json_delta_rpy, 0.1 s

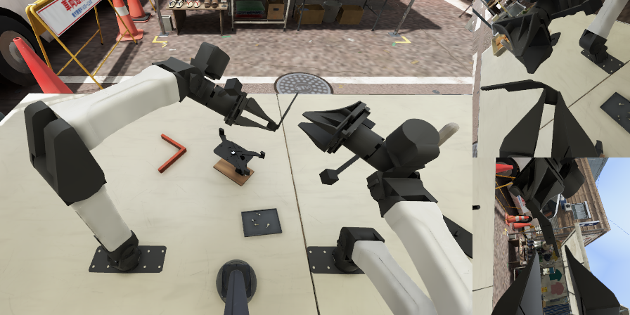R 274 -153 316, 71 69 13, -18 1 98, 35. L 275 -72 306, -21 -88 -43, -64 46 -62, 15. Camera -85 0 639, 62 0 -78, 0 -100 0

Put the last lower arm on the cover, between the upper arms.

{"right": {"position": {"x": 12.2, "y": -10.9, "z": -3.4}, "rotation": {"roll": -2.0, "pitch": 0.5, "yaw": -3.5}}, "left": {"position": {"x": 4.2, "y": 3.4, "z": -9.8}, "rotation": {"roll": 1.2, "pitch": -4.9, "yaw": -0.4}, "grip": 0.07}}
